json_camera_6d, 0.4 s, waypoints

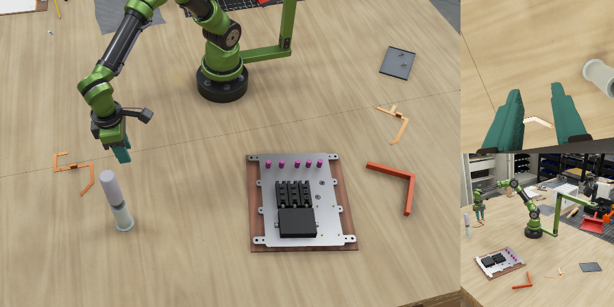R -263 -4 1102, 9 60 79, 14 78 -61, 32. Camera 1033, 0 -61 -79
{"arm": {"position": [-0.263, -0.004, 1.102], "rotation": [0.986, -0.165, 0.019, 0.143, 0.782, -0.607], "gripper": 0.032}}

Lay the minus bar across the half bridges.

{"arm": {"position": [-0.388, -0.016, 1.180], "rotation": [0.977, -0.182, 0.112, 0.213, 0.776, -0.593], "gripper": 0.032}}
